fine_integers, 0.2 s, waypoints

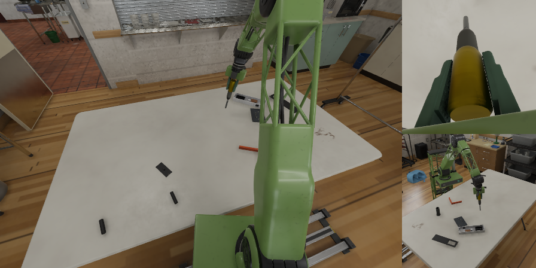R 883 38 214, -8 15 -99, -44 -89 -10, 34. Base. Head 2 48. Camera 19 197 747, 67 2 -74, 3 -100 0
88257,3837,21392,-29292,6702,1625,3442,0,0,0,336,8361

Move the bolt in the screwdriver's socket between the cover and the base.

92922,5978,21094,-29017,7158,1517,0,5,-17,0,341,8361
